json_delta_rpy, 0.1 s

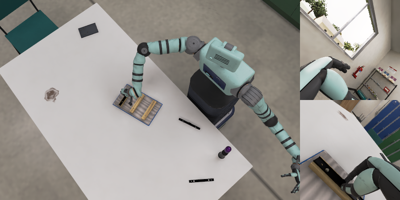R 558 -382 42, 2 -3 -100, 29 -96 4, 0, tips 13 31 104, 14 46 105, 5 37 55. L 205 747 166, 96 -27 11, -26 -96 -13, 81, tips 13 10 103, 18 -89 104, 4 -90 105. Base. Camera 829 337 1909, -19 -29 -94, -76 65 -5

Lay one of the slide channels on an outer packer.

{"right": {"position": {"x": -0.5, "y": 0.4, "z": -0.6}}}
